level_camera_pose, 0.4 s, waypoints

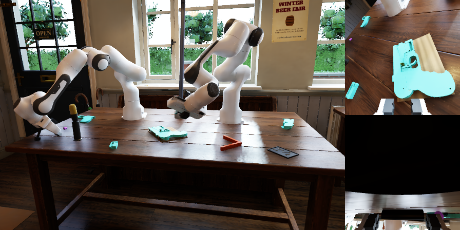R -724 457 1397, 44 76 48, -74 0 67, 56. L 27 315 1246, -54 54 64, 83 46 31, 20. Camera 474, -1 25 97, 100 2 0
R319614599544576548426500567056 L507579562446554564583546531020

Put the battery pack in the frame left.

R319614599544576548426500567034
